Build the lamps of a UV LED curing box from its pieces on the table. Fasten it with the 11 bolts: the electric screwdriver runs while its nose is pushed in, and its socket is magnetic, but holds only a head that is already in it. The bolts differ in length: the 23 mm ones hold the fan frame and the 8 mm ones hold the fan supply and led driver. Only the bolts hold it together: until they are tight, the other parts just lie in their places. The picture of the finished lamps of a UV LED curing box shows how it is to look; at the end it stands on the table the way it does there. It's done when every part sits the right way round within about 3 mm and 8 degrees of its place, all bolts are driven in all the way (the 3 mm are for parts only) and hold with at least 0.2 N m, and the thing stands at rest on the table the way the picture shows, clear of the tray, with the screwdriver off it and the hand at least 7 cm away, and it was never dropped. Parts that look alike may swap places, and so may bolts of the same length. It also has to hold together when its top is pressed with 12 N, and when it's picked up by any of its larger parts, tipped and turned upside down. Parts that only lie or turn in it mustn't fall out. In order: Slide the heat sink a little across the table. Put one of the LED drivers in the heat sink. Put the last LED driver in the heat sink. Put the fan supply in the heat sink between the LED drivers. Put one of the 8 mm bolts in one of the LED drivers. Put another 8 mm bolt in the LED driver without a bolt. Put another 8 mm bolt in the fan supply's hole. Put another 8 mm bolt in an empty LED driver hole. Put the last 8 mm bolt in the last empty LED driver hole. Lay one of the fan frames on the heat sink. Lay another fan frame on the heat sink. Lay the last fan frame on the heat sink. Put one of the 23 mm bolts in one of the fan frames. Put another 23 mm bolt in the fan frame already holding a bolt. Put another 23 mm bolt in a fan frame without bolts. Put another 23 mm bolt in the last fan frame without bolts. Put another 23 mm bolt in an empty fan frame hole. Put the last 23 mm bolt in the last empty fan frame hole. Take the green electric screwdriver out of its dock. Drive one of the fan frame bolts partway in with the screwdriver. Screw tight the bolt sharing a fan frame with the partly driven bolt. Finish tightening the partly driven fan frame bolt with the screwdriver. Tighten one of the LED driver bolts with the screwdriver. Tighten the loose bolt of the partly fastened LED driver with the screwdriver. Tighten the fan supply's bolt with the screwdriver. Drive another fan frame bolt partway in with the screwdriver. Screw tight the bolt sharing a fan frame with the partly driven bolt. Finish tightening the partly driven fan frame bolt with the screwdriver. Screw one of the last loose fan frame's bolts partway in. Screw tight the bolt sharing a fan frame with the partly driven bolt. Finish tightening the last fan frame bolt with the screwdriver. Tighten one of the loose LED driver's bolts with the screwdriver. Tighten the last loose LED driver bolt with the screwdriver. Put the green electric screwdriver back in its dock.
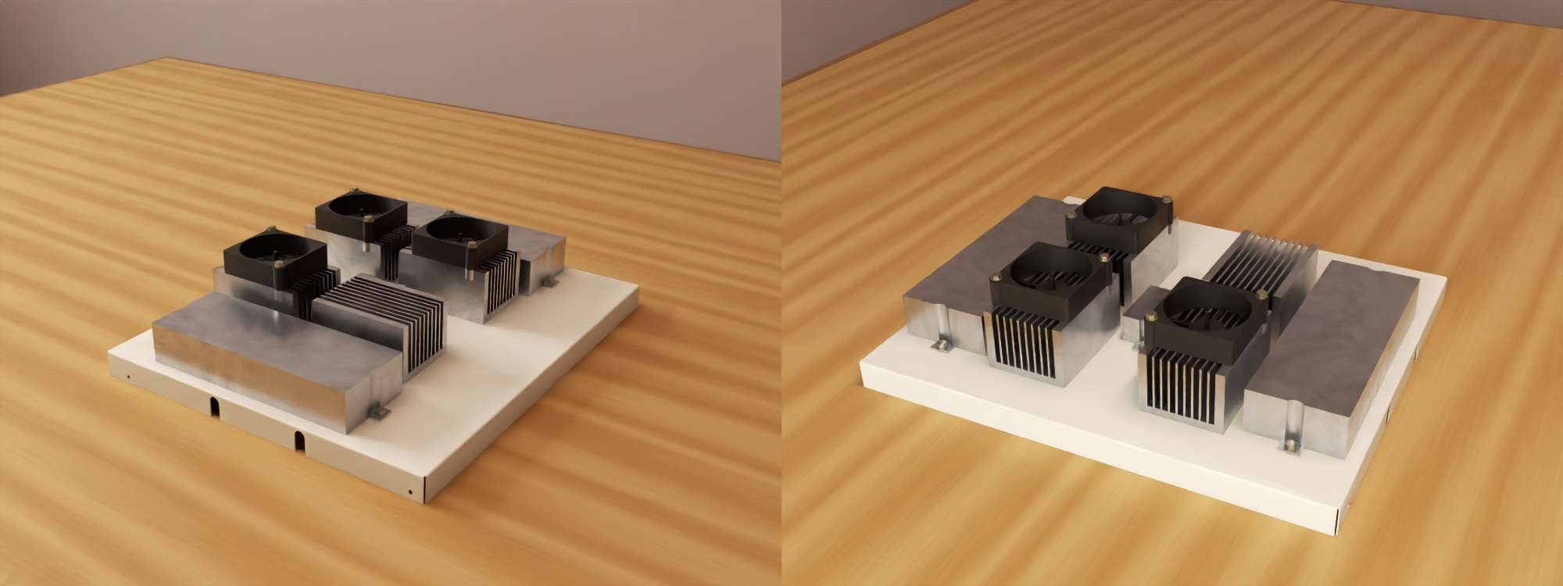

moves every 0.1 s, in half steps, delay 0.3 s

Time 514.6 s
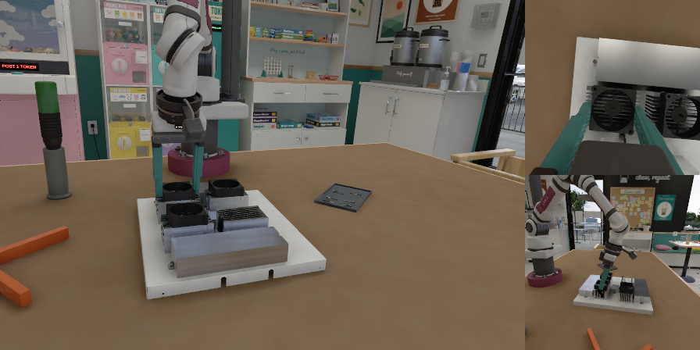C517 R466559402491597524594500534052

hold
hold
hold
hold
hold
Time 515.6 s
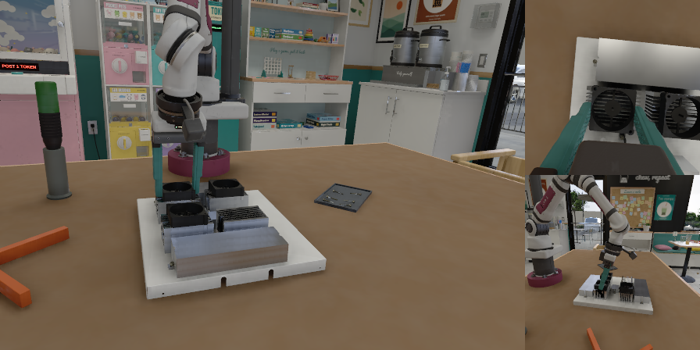C517 R466559402491597524594500534052

hold
hold
hold
hold
hold
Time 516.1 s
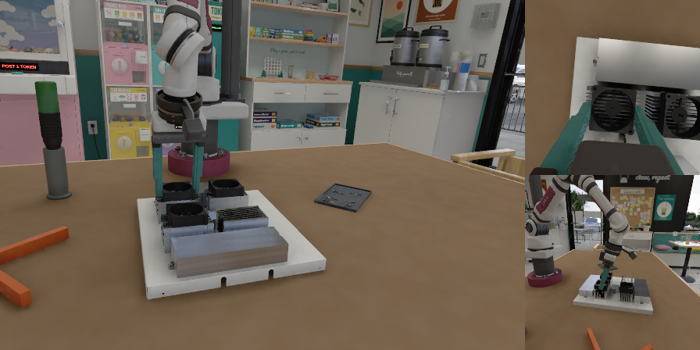C517 R466559402491597524594500534052

hold
hold
hold
hold
hold
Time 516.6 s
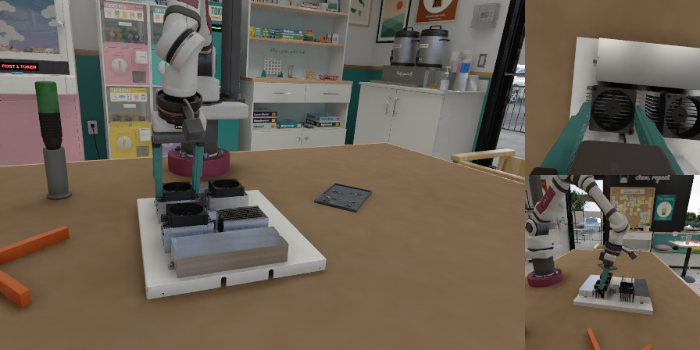C517 R466559402491597524594500534052

hold
hold
hold
hold
hold
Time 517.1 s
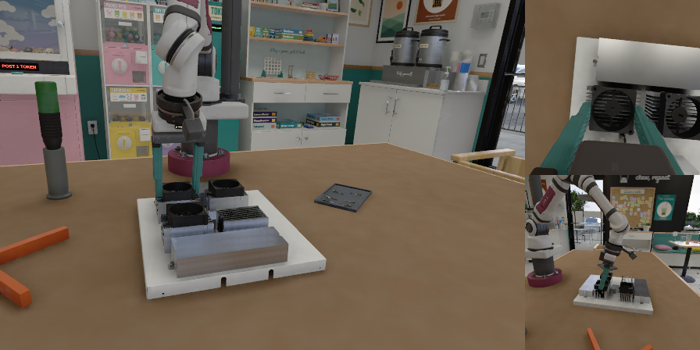C517 R466559402491597524594500534052

hold
hold
hold
hold
hold
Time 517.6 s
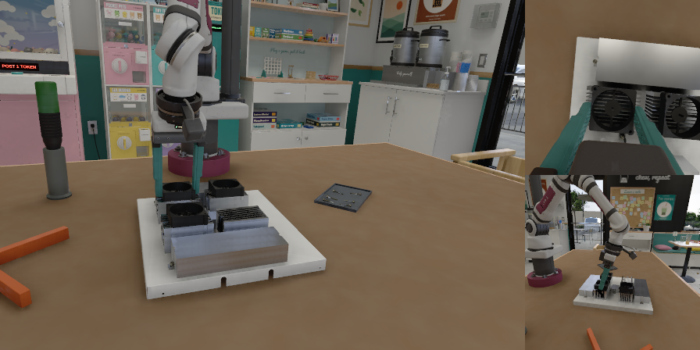C517 R466559402491597524594500534052

hold
hold
hold
hold
hold
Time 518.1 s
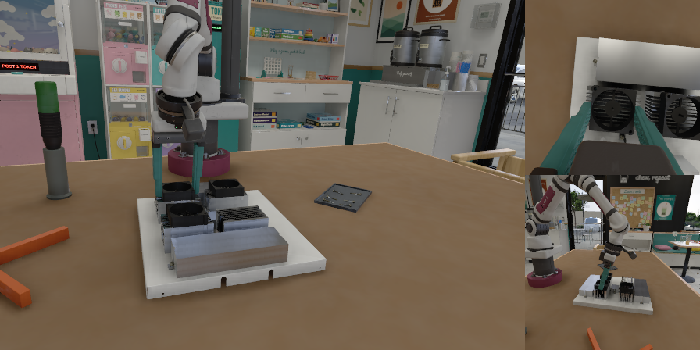C517 R466559402491597524594500534052

hold
hold
hold
hold
hold
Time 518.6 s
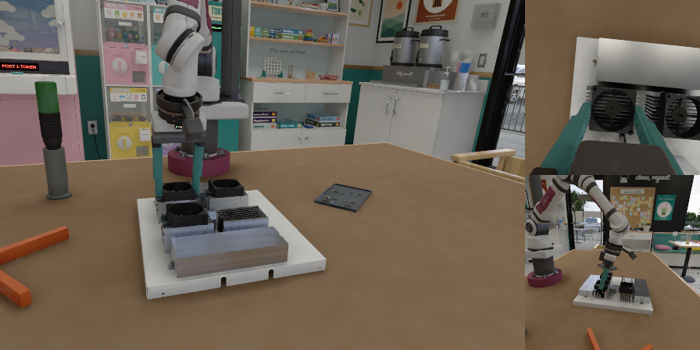C517 R466559402491597524594500534052

R500502500500500500514
R500502500500500500508
hold
hold
R500492500
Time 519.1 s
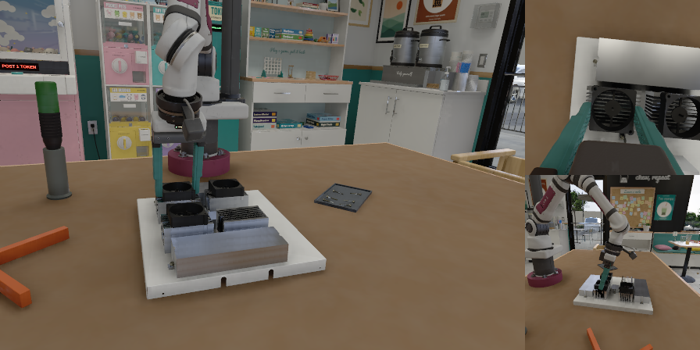C517 R466559402491597524594500534053

R499476498
R503462497499496498500
R510456499499488496500
R523456506500472494500
R538462516502452491500
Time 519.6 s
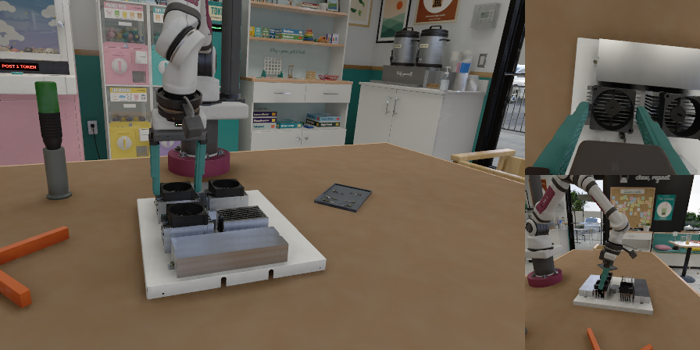C517 R466557402491597524594500534060

R549470526503436489460
R554478528502426487460
R554486530502422485460
R557494532504420484500
R556498530504418484466
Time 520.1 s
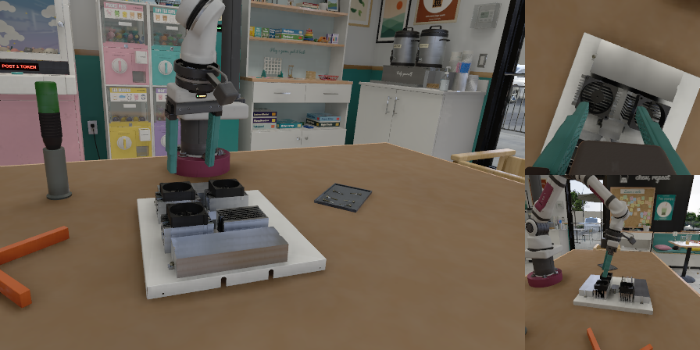C517 R474547405490597520578495562060

R557500532504418484500
R557500532502418487500
R559502531502418487500
R557504532504418486500
R555506532505418488500
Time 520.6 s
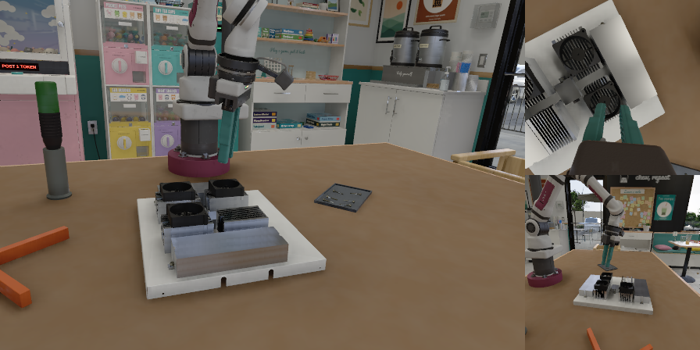C517 R488544414489598514516487598012

R557508532503418489500
R557512532503418489500
R556514534503418489500
R554516537504418491500
R554516537504418491500
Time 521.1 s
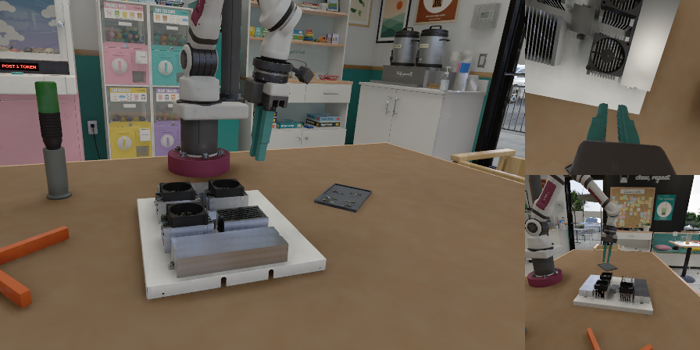C517 R502545422490599509445487583012

R554516535504418491500
R554520535504418491500
R556524534502418491500
R556526534502418491500
R556528534502418493500
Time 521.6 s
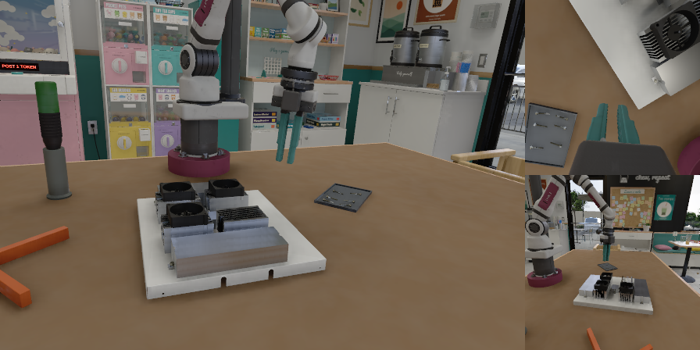C517 R515549431492600504403492523012

R556530536502420493500
R556534536500424494500
R553536533500430494500
R548540528500440494500
R538544523500454494500
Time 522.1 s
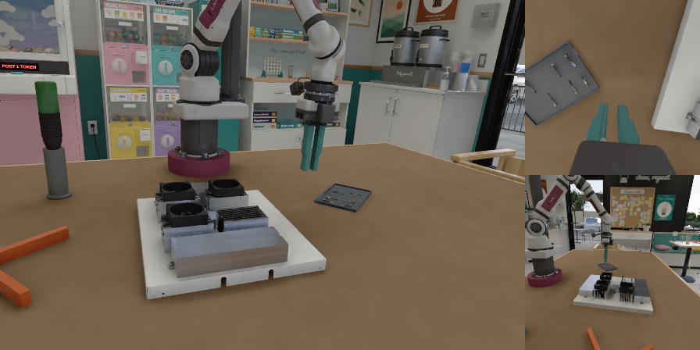C517 R529556440496600501412497453012

R525546516501470496500
R515542508501482498500
R507530502
R502518499499498498500
hold
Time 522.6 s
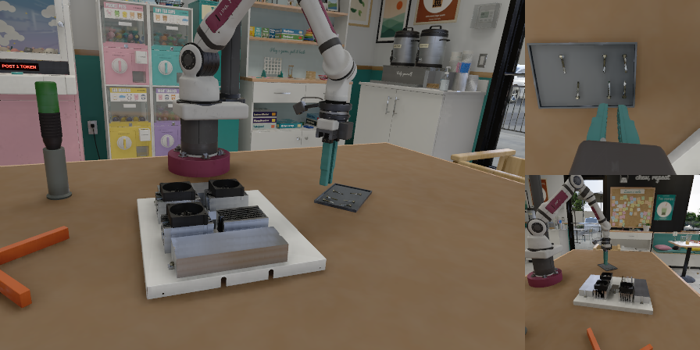C517 R539566446499600500444499417012

hold
hold
hold
hold
hold
hold
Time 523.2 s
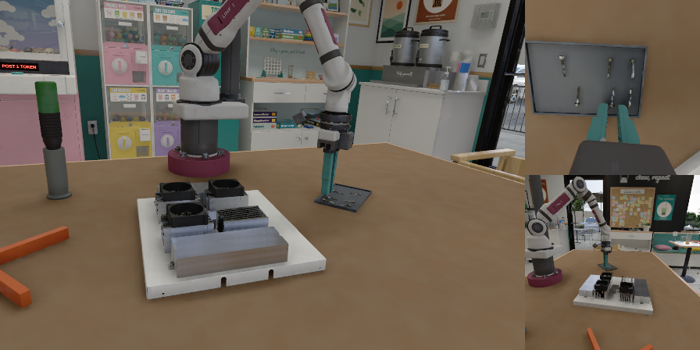C517 R540571446500600500447500415012

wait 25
R499504502500498500500
R497508503
R499512502500498500500
R498512501
R500508500
R500506500
R500504500
R500504500
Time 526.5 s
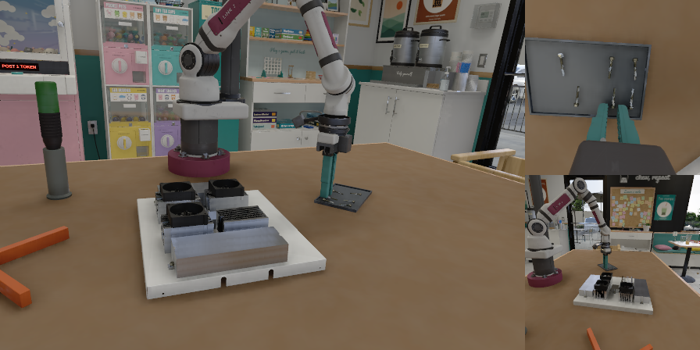C517 R540573446500600500448500415012

hold
R500504500500500500488
hold
hold
hold
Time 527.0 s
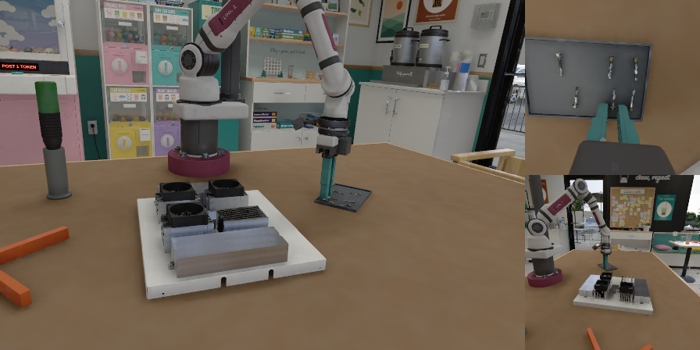C517 R540574446500600500448500415012

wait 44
R500498500
R500482500501498502500
R497464497498496507500
R485448485495490518500
R473442470492484529500
